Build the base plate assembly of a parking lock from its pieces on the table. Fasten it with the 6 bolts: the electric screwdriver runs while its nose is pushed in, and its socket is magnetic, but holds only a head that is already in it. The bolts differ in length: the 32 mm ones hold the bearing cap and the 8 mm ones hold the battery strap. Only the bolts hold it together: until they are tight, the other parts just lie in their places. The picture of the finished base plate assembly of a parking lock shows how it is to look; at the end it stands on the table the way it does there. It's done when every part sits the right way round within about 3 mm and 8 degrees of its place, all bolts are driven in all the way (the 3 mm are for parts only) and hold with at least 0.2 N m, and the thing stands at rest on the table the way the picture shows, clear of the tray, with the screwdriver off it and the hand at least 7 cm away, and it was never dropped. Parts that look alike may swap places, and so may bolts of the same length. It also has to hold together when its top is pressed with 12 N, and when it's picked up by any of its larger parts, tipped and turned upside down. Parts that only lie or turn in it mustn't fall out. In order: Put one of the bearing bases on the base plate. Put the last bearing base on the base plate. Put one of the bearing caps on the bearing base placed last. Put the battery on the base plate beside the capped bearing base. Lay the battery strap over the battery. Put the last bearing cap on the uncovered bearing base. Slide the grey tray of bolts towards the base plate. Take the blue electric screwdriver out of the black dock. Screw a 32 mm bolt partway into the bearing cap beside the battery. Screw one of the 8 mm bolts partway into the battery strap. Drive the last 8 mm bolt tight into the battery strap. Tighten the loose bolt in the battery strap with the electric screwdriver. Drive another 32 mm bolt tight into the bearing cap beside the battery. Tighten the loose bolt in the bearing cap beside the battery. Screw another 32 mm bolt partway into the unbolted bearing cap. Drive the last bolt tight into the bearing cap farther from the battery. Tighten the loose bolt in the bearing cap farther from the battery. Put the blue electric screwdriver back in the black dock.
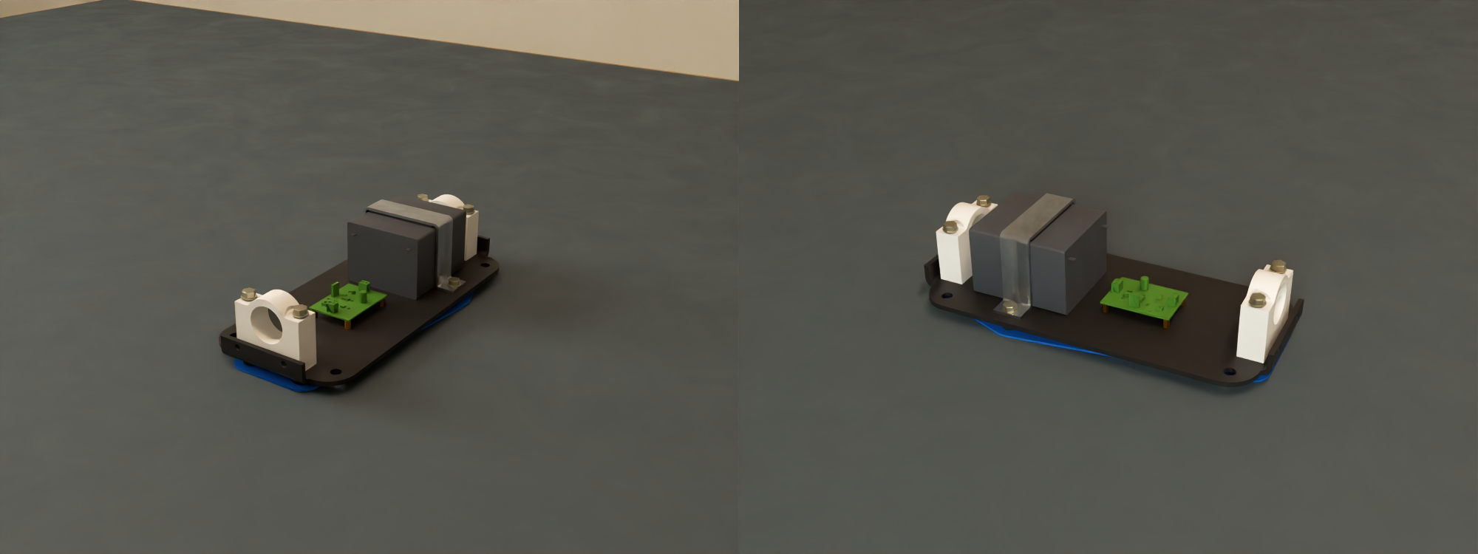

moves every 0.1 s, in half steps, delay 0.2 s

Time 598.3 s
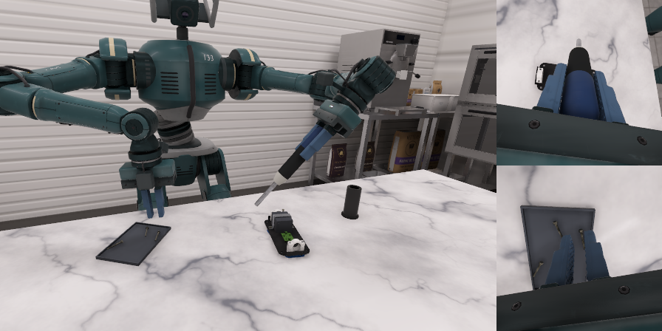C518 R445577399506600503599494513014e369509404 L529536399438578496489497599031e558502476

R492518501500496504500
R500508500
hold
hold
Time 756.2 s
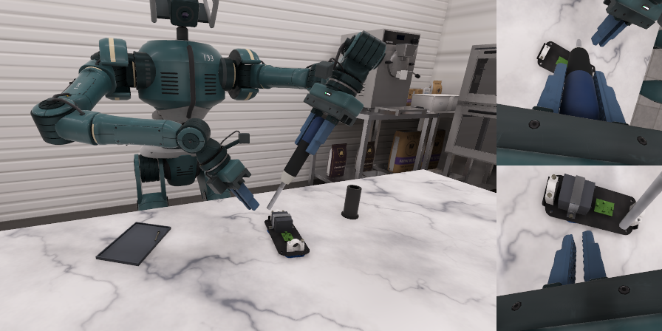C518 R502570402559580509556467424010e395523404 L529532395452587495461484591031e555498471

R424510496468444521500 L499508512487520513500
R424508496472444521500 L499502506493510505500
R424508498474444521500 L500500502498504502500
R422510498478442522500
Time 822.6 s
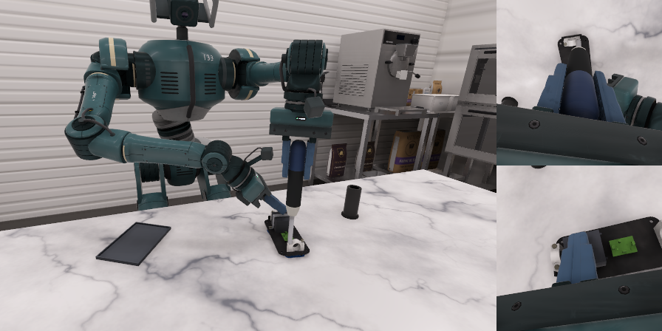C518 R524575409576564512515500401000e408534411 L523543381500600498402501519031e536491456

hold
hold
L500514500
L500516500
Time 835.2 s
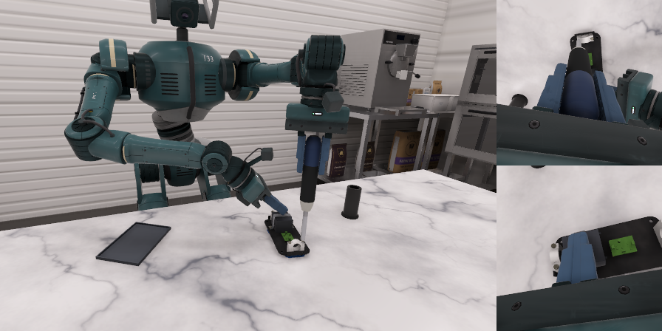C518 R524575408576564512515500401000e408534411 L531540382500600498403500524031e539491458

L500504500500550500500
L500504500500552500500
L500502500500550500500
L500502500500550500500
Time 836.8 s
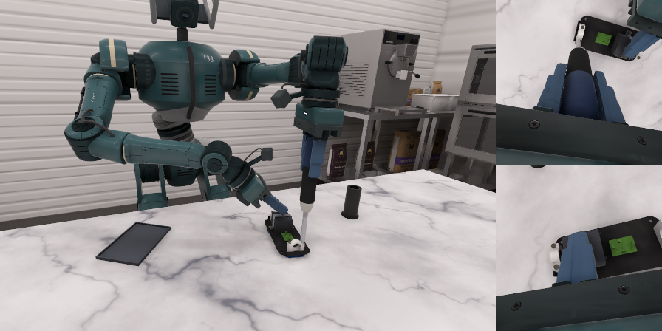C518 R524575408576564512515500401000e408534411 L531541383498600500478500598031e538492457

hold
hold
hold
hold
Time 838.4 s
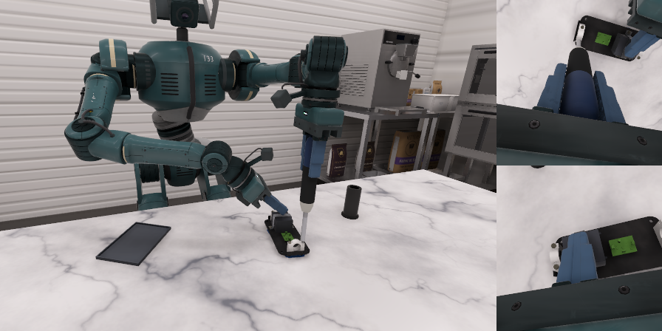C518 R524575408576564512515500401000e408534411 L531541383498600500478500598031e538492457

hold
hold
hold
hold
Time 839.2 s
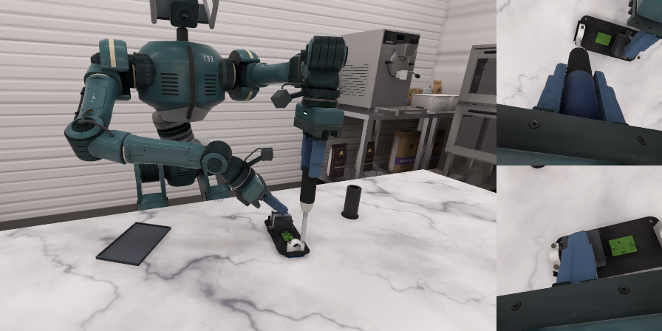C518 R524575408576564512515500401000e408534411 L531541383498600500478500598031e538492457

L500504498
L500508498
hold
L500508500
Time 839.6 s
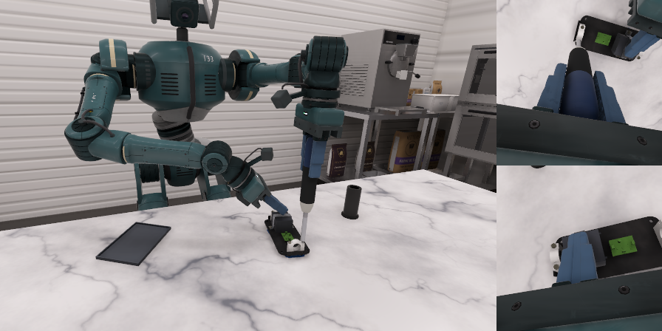C518 R524575408576564512515500401000e408534411 L531541382498600500478500598031e537492457

L500508500
L500510500
hold
L500510498
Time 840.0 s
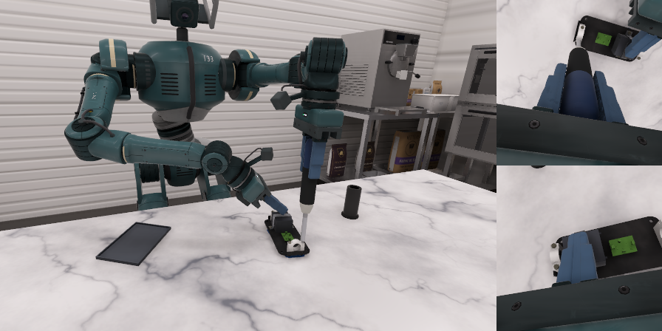C518 R524575408576564512515500401000e408534411 L531542383498600500478500598031e538492457

hold
hold
L500510500
hold
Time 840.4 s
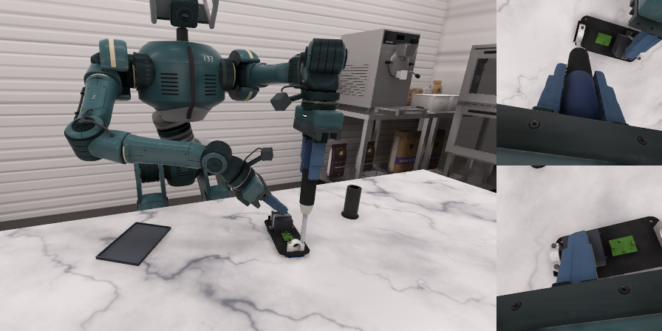C518 R524575409576564512515500401000e408534411 L531542382498600500478500598031e537492457

L500510498
L500510498
R500500498 L500512500
hold
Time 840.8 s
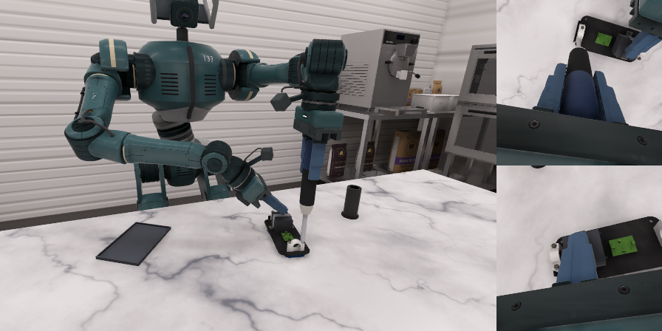C518 R524575409576564512515500401000e408534411 L531542382498600500478500598031e537492457

hold
L500510498
hold
L500512498
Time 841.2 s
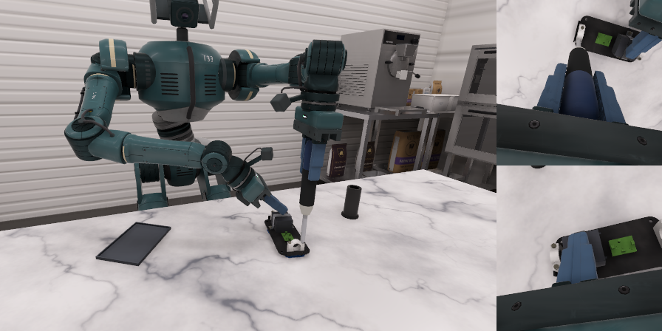C518 R524575408576564512515500401000e408534411 L531542382498600500478500598031e537492457

hold
hold
hold
hold
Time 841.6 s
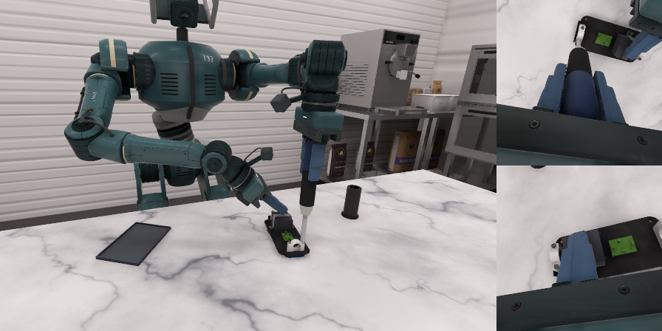C518 R524575408576564512515500401000e408534411 L531543382498600500478500598031e537493457

L500512500
hold
hold
hold
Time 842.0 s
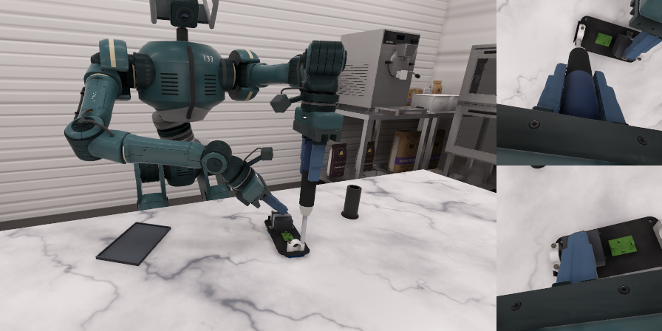C518 R524575408576564512515500401000e408534411 L531543382498600500478500598031e537493457

hold
hold
L500512498
hold
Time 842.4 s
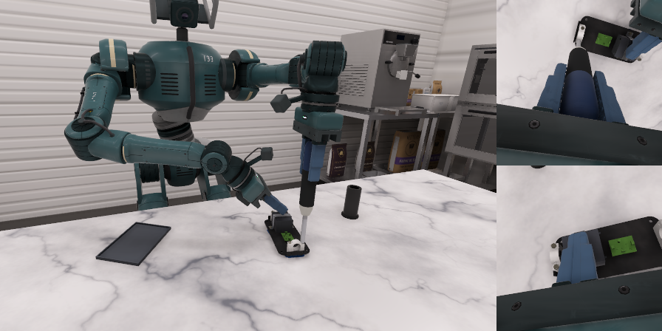C518 R524575408576564512515500401000e408534411 L531543383498600500478500597031e537493457

hold
hold
hold
hold
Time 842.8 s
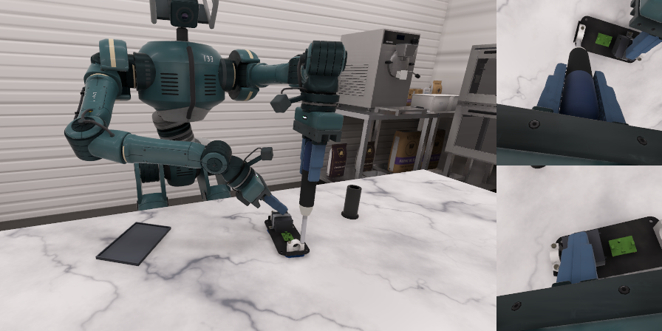C518 R524575408576564512515500401000e408534411 L531543382498600500478500598031e537493457

hold
hold
hold
hold
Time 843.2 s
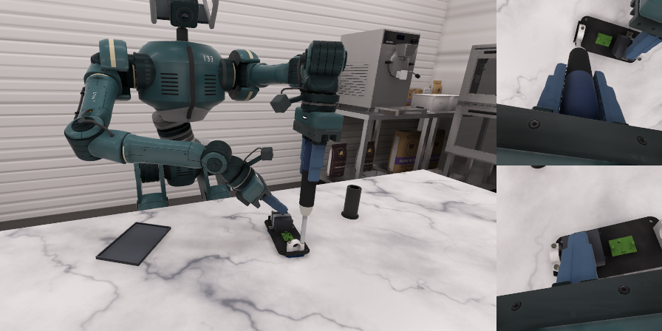C518 R524575408576564512515500401000e408534411 L531543382498600500478500598031e537493457

hold
hold
hold
hold
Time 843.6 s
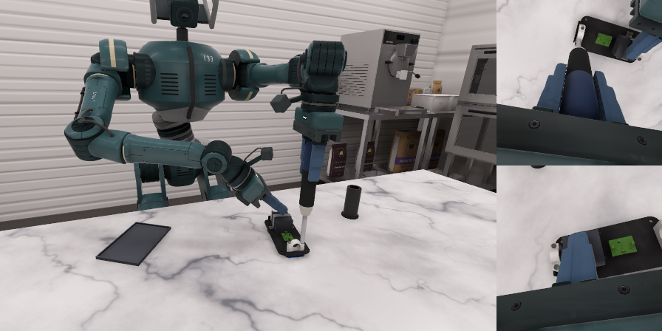C518 R524575408576564512515500401000e408534411 L531543382498600500478500598031e537493457

hold
hold
hold
hold
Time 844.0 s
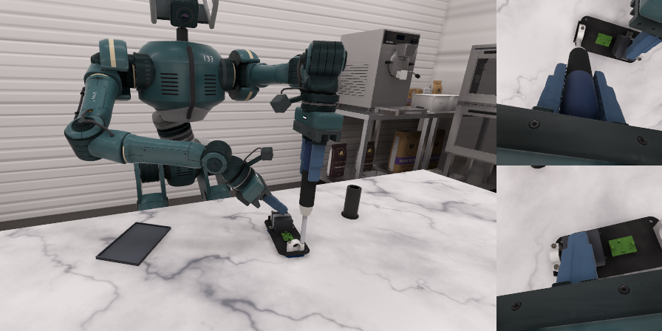C518 R524575408576564512515500401000e408534411 L531543382498600500478500598031e537493457

hold
hold
hold
hold
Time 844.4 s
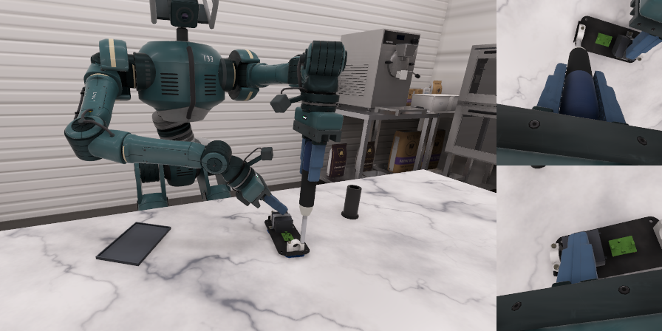C518 R524575408576564512515500401000e408534411 L531543382498600500478500598031e537493457

hold
hold
hold
hold
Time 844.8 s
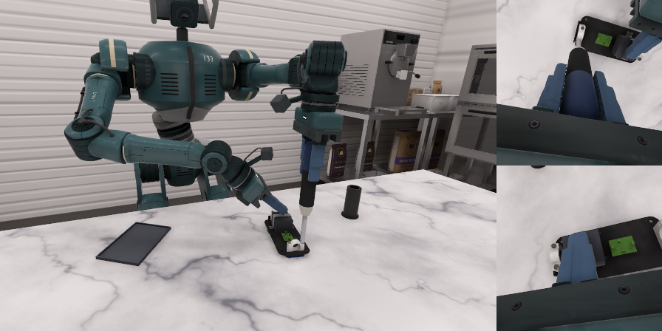C518 R524575408576564512515500401000e408534411 L531543382498600500478500598031e537493457

hold
hold
hold
hold
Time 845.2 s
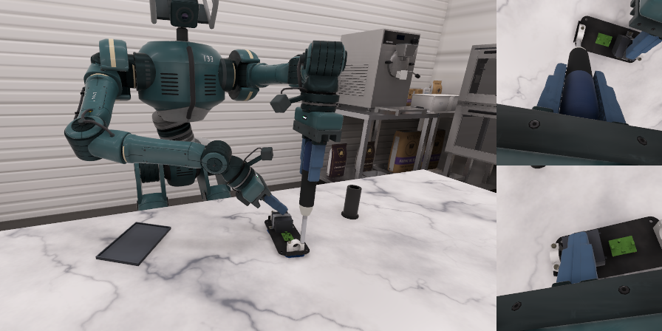C518 R524575408576564512515500401000e408534411 L531543382498600500478500598031e537493457

hold
hold
hold
hold
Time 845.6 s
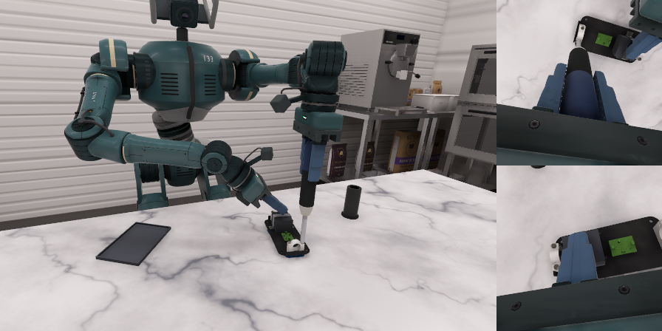C518 R524575408576564512515500401000e408534411 L531543382498600500478500598031e537493457

hold
hold
hold
hold
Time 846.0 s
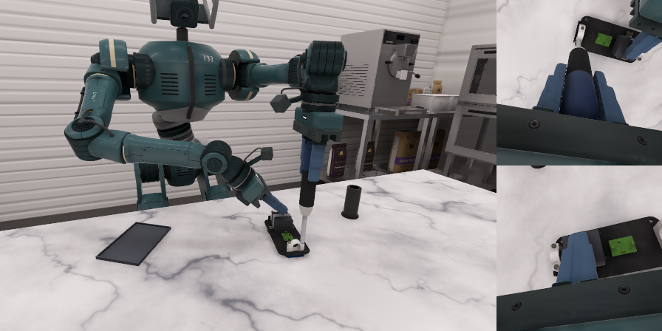C518 R524575408576564512515500401000e408534411 L531543382498600500478500598031e537493457

hold
hold
hold
hold
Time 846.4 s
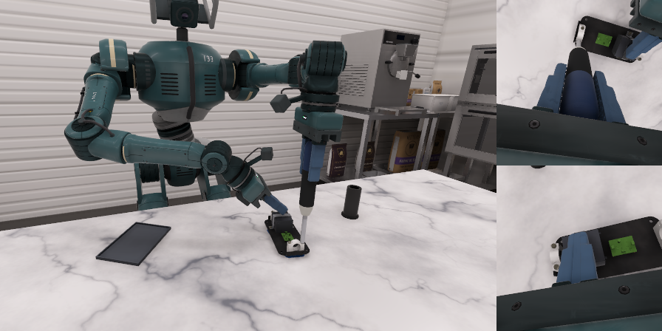C518 R524575408576564512515500401000e408534411 L531543382498600500478500598031e537493457

hold
hold
hold
hold
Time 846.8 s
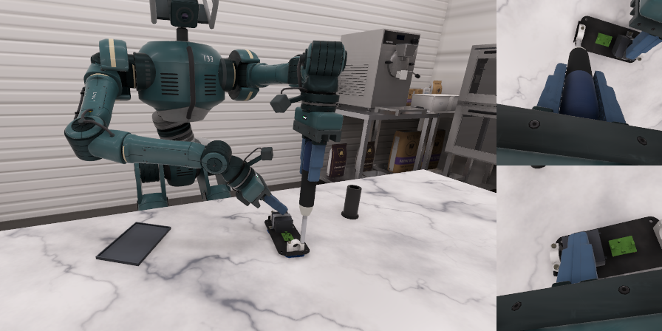C518 R524575408576564512515500401000e408534411 L531543382498600500478500598031e537493457

hold
hold
hold
hold
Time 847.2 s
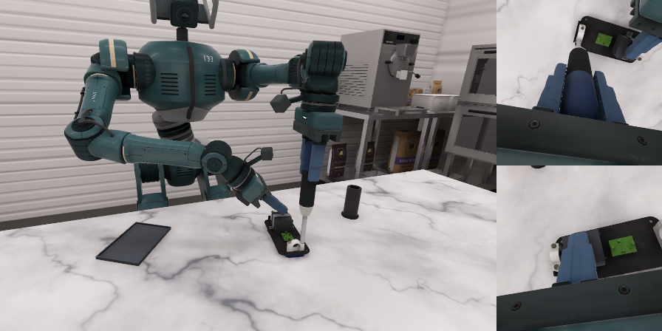C518 R524575408576564512515500401000e408534411 L531543382498600500478500598031e537493457

hold
hold
hold
hold
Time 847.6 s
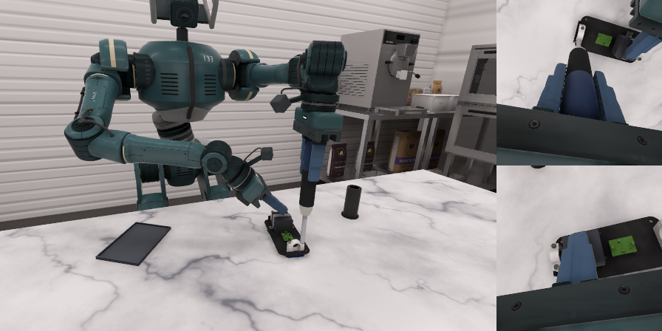C518 R524575408576564512515500401000e408534411 L531543382498600500478500598031e537493457

hold
hold
hold
hold
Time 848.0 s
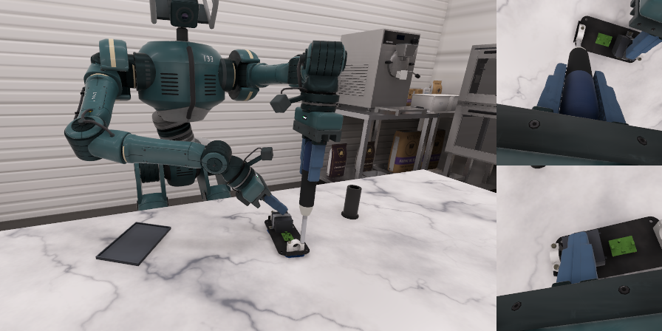C518 R524575408576564512515500401000e408534411 L531543382498600500478500598031e537493457

hold
hold
hold
hold
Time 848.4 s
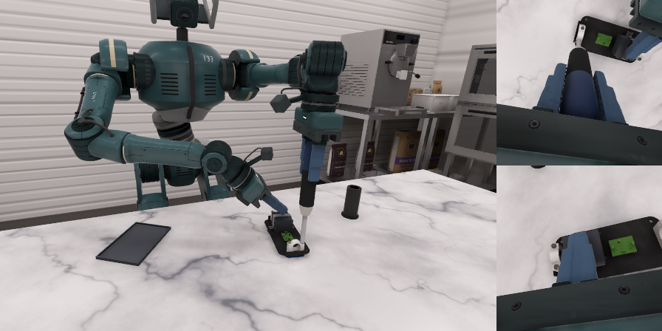C518 R524575408576564512515500401000e408534411 L531543382498600500478500598031e537493457

hold
hold
hold
hold
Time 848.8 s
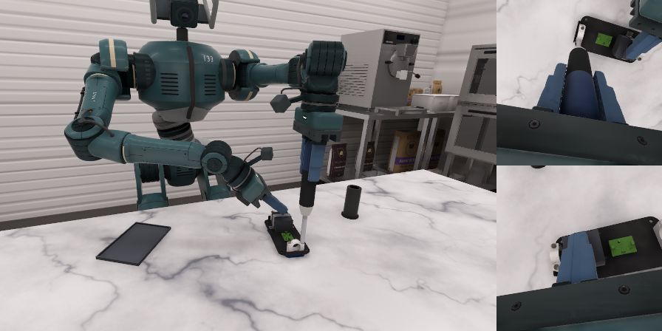C518 R524575408576564512515500401000e408534411 L531543382498600500478500598031e537493457

hold
hold
hold
hold
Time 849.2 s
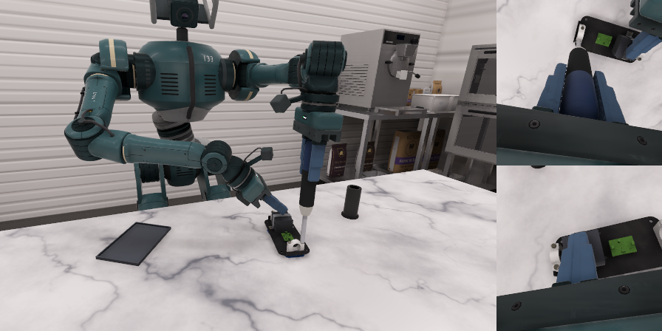C518 R524575408576564512515500401000e408534411 L531543382498600500478500598031e537493457

hold
hold
hold
hold
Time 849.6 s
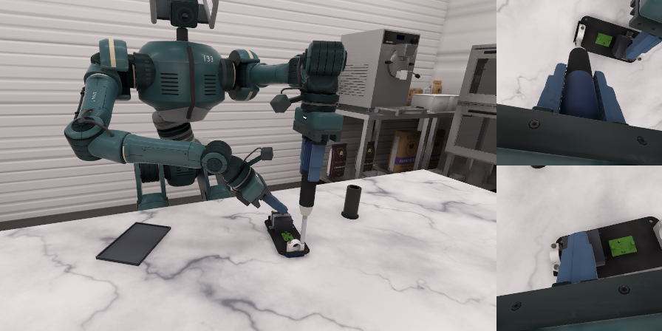C518 R524575408576564512515500401000e408534411 L531543382498600500478500598031e537493457

hold
hold
hold
hold
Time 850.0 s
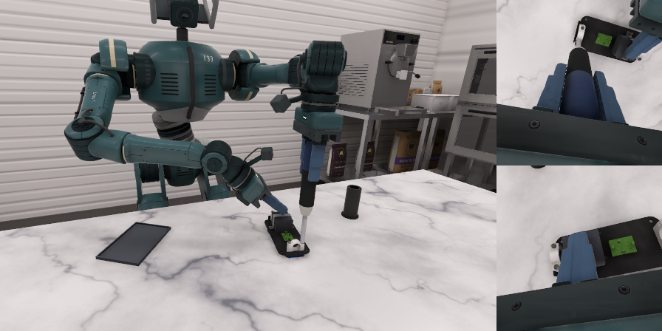C518 R524575408576564512515500401000e408534411 L531543382498600500478500598031e537493457

hold
hold
hold
hold
